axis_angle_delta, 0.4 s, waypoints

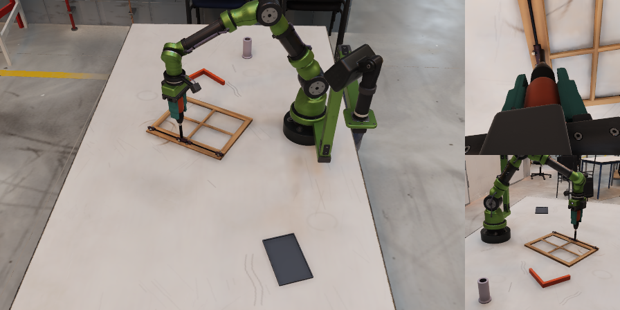R 448 71 133, 0 0 -100, -42 -91 0, 37. Camera 219 1229 1043, 3 -72 -69, -100 -4 -1

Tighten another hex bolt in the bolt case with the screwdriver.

position: 0.0 0.0 0.1; rotation: 0.71 0.68 -0.17 0.3; gripper: 0.0
